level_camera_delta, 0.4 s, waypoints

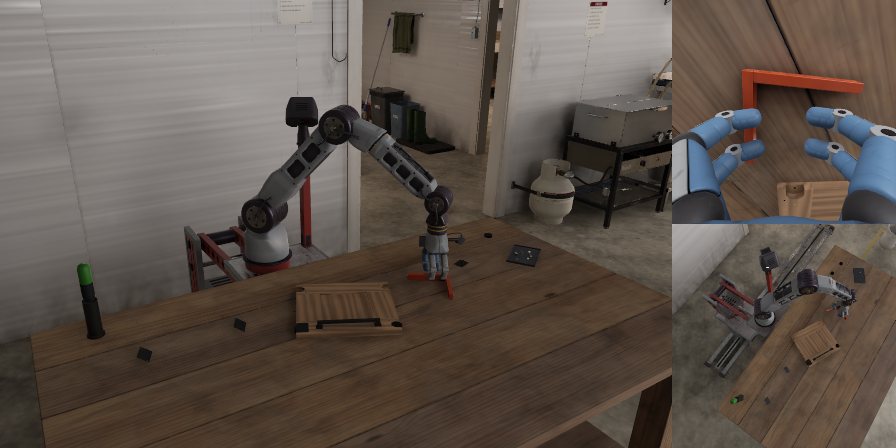R 305 841 1601, 0 100 -1, 6 -1 -100, 41, tips 18 -29 130, 18 29 131, -18 29 131, -18 -29 131. Base. Camera 881, 0 38 92, 100 0 0

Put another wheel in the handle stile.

R564499631501500500499t500500500i500500500m500500500r500500500 B500500500
